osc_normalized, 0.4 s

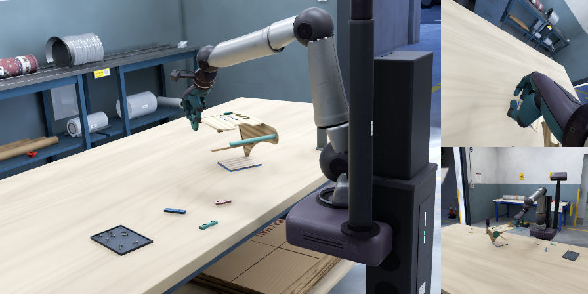R 573 -10 203, 0 0 -100, 92 -40 0, 3, tips 17 34 107, 18 60 108, 7 44 74, -10 40 66, -21 39 59. Base. Camera -560 1277 622, 60 -75 -28, -79 -61 -6

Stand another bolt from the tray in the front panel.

[-0.159, 0.538, -0.046, 0.007, -0.004, 0.174, 0.94, 0.000, 0.000, 0.000, 0.000, 0.000, 0.000, 0.000, 0.000, 0.000, 0.000, 0.000, 0.000, 0.000, 0.000, 0.000, 0.000, 0.000, 0.000]
